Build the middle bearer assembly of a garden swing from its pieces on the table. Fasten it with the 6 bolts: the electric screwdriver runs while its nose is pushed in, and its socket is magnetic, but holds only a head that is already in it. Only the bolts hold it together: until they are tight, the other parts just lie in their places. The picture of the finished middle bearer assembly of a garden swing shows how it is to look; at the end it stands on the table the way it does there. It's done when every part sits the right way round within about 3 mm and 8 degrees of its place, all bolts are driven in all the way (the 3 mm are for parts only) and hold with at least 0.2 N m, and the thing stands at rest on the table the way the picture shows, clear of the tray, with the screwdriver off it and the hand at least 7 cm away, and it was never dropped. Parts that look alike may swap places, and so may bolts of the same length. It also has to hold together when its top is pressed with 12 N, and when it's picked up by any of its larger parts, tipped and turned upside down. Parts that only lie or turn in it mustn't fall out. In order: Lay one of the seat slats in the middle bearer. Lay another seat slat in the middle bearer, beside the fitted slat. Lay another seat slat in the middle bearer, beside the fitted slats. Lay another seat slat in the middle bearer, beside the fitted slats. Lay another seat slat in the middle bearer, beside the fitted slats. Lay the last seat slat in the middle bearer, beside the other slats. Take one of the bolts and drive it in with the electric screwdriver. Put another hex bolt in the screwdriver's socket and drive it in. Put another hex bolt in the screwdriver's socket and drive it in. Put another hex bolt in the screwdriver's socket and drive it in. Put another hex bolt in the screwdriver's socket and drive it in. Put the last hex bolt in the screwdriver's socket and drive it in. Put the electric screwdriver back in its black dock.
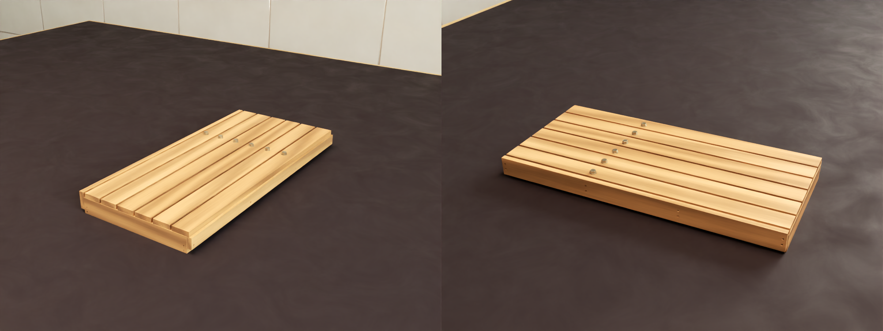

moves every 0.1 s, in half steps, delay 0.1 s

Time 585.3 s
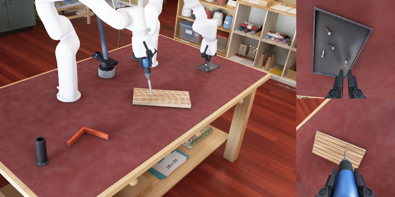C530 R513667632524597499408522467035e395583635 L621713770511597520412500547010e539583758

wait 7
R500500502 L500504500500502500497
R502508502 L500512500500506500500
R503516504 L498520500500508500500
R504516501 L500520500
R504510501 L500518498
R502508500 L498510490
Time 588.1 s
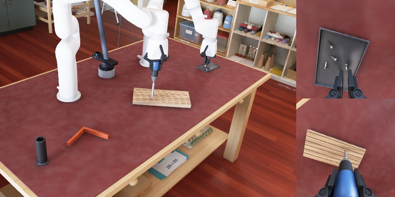C530 R525671632500600499405499467035e422581634 L619715765504600506414500552010e541584758

L500500500
hold
hold
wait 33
R500502500 L498504500504500499500
R500504500 L498510500506500497500
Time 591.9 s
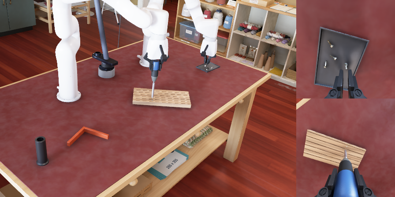C530 R525671632500600499405500467035e422581634 L619715766503600505414500552010e541584758

R500508500 L496516499506500497500
R500508500 L496516501
R498512500 L500512500502500500500
R496514501 L500508502
R498512500
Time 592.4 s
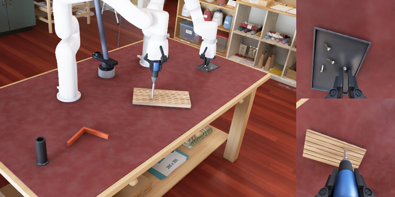C530 R525672632500600499406499467035e423582634 L619718765505600508414500551010e543585758

R498512500 L498504500
R500512500 L498504500
hold
hold
hold
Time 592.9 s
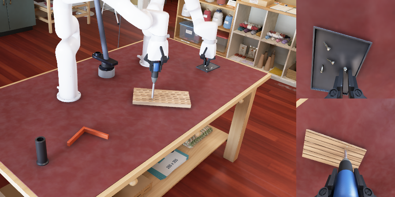C530 R525672632499600499405499467035e423582634 L619718766505600509414500551010e544585757

L498504500500500500497
hold
hold
hold
hold
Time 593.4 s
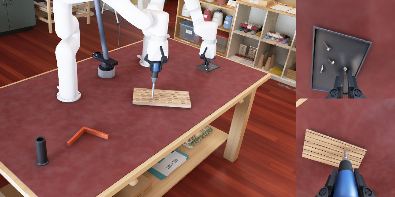C530 R525673632499600499406499467035e423582634 L619718766505600508414500551005e544585757

L500498500
hold
L500504500
L500504500500500500503
hold
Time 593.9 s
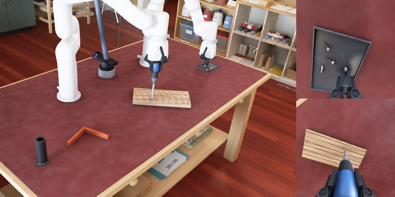C530 R525673632499600499406499467035e423582634 L619718766505600509414500551003e544585757

hold
L498504500500500500495
R498510500 L498504500
L498498500
hold
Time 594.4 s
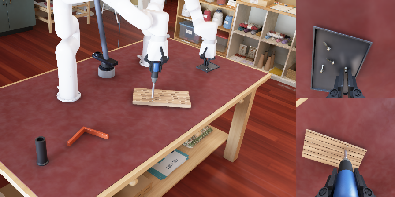C530 R525673632499600499405499467035e423582634 L619718766505600508414500551008e544585757

L500504500
hold
hold
hold
hold
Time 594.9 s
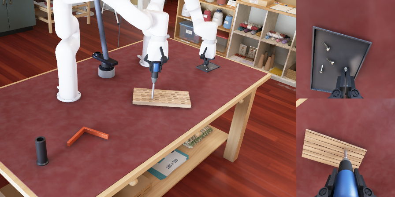C530 R525673632499600499405499467035e423582634 L619718766505600508414500551002e544585757

R500510500
hold
hold
R498508500
R498510500
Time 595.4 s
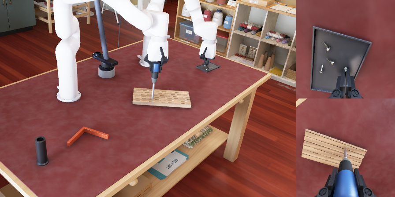C530 R525673632499600499406499467035e424582634 L619718766505600508414500551002e544585757

hold
hold
R500510500
hold
hold
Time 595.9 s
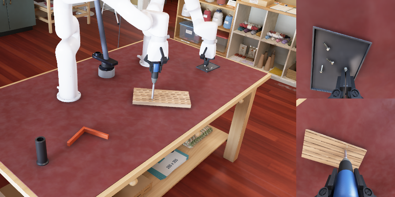C530 R525673632499600499406499467035e424582634 L619718766505600508414500551002e544585757

hold
R498508500
R498508500500500498500
hold
hold
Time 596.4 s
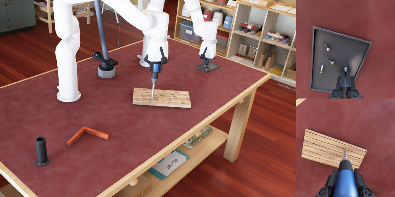C530 R525673632499600499406499467035e423582634 L619718766505600508414500551002e544585757

hold
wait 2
R498510500
hold
hold
R498510500
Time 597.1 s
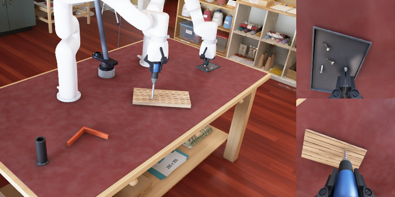C530 R525674632499600499406499467035e423582634 L619718766505600508414500551002e544585757

hold
R498512502
hold
hold
R498510500
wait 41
L500502500
R496504503498500498500 L500494500
R495496507495500497500 L498480498
R489494520487500492500 L494458487498500502500
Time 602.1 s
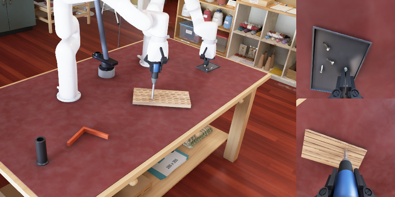C530 R525674632499600499406499467035e423582634 L619718766505600508414500551002e543585758

R483500533478500490500 L489442471495502505500
R479502546469500487500 L479436449487504508500
R478504550467500485500 L470436432482506513500
R476508553467500485500 L462442417476508516500
R477514555467500487500 L459448412475508518500
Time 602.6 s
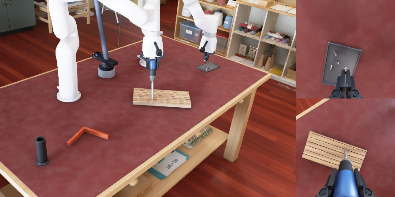C530 R521674641510597477406502467035e416581636 L615705756500600501416500554002e530581759

R477520555465498488500 L456452408475508518500
R478522550467498485500 L460454407475508518500
R487498541476500488500 L458458410475508518500
R499464529488504492500 L459458412475508518500
R518434513509506494500 L456458410475508520500
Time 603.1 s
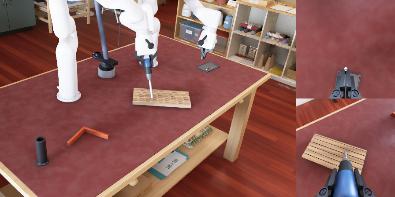C530 R515678653521584451406504466035e416581639 L604693734485597480419500559002e521581761

R531428501528508497500 L453456404473508521500
R541428489538510498500 L452456407475508520500
R541430489542510497500 L450456407475508520500
R541432493542510495500 L454456408477508520500
R545430492542510495500 L453454404475508522500
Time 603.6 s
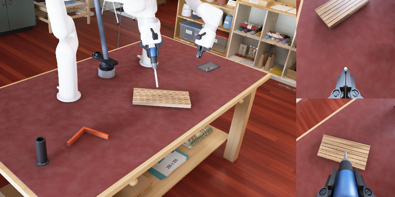C530 R522661654521593469404513475035e412581638 L593682711468587463424500565002e520581761

R546430494541510493500 L458458408475508522500
R546430496543510491500 L458460408475510522500
R544430495543510491500 L461466415479508520500
R543430491541510489500 L465468425481506517500
R545428488540510487500 L475474445486504514500
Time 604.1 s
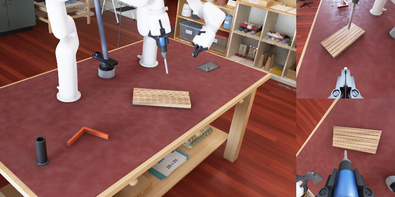C530 R532646654525597499404525489035e413581636 L583672690452573451428500570002e524581758

R548430494540510487500 L482482465490504512500
R548434496540510485500 L490490479
R546440496538510485500 L494498491496500503500
R544456497532510486500 L500498498
R541472503528508487500
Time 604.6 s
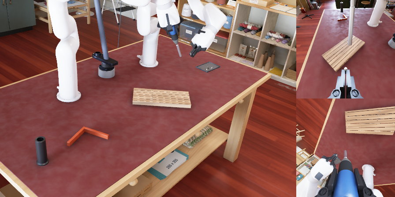C530 R545627652537587532407536509035e416581634 L578667679444563447431500572002e527581756

R532492509519504491500
R520506509509502494500
R509510507
hold
hold
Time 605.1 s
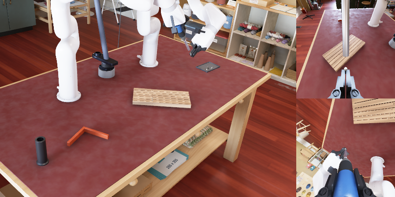C530 R552625654544579542410540518035e419581634 L578667679444563446430500572002e527581756

R500498500
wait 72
R500500500
R503510506
R508522509
R508526513
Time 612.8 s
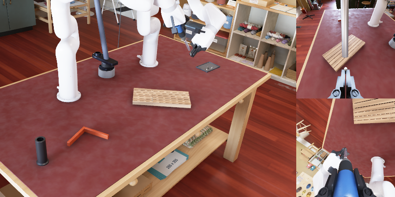C530 R553626654544579542410540518035e420581634 L578667679444563446430500572002e527581756

R510518509
R509512507
R509512505 L500498500
R505504503
R503500504 L500498500
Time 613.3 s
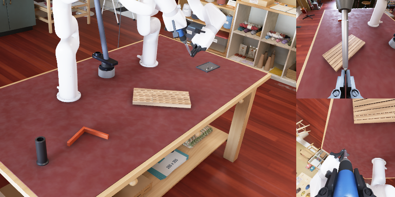C530 R555631656544579542410540518035e422582634 L578667679444563446430500572002e527581756

R503500504
R503500504497496496500
R503500504486476486500
R502498502473454474500
R502498502466440467500 L498498500506500497500
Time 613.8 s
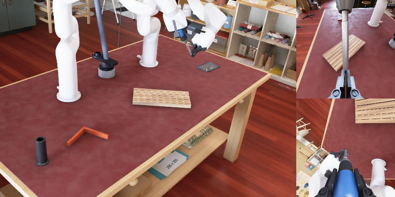C530 R555631657544579543410542515035e423582634 L578667679445564446430500572002e527581756

R500500500465436463500 L500498500509500492500
R500498500465438463500 L500496500510500488500
R502500502466438465500 L500496500510500488500
R503498504466438465500 L500494500512500490500
R502500502466438465500 L500494500511500490500
